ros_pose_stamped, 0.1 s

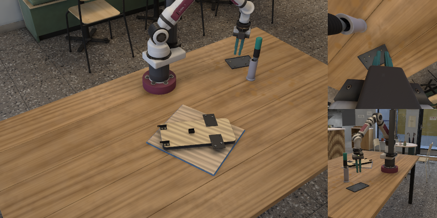R 111 413 104, -3 -3 -100, -73 -68 4, 11. Camera 1183 -754 1045, -63 42 -65, 55 83 0
pose: {position: {x: 0.1115, y: 0.4135, z: 0.1044}, orientation: {x: 0.917, y: -0.397, z: -0.006, w: 0.022}}
gripper: {position: 0.0110}

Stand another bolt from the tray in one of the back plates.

pose: {position: {x: 0.1053, y: 0.4176, z: 0.0814}, orientation: {x: 0.885, y: -0.465, z: 0.014, w: 0.025}}
